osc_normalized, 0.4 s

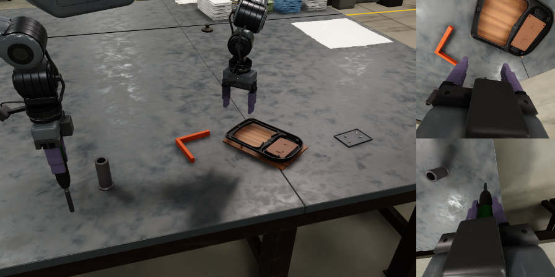R 379 -291 235, 0 0 -100, 87 -50 0, 31. L 381 287 175, 1 0 -100, 94 34 1, 76. Base. Camera 1105 -479 758, -62 55 -56, 66 75 0

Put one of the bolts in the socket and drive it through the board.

[0.000, 0.000, 0.000, 0.000, 0.000, 0.000, 1.00, 0.000, 0.000, 0.000, 0.000, 0.000, 0.000, -0.62, 0.501, 0.543, 0.250]
